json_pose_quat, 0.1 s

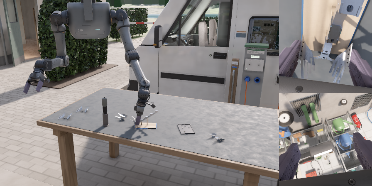R 508 -369 312, 74 -20 -65, 41 89 19, 94. L 476 333 41, -5 -19 -98, 98 -21 -1, 83. Base. Camera 2205 169 820, -95 10 -31, 11 99 -1
{"right": {"position": [0.508, -0.369, 0.312], "rotation": [0.421, 0.232, 0.877, -0.001], "gripper": 0.094}, "left": {"position": [0.476, 0.333, 0.041], "rotation": [0.057, 0.774, 0.626, -0.078], "gripper": 0.083}, "base": [0.000, 0.000, 0.000]}

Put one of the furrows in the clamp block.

{"right": {"position": [0.508, -0.370, 0.312]}, "left": {"position": [0.474, 0.329, 0.039], "rotation": [0.060, 0.774, 0.626, -0.080], "gripper": 0.073}}
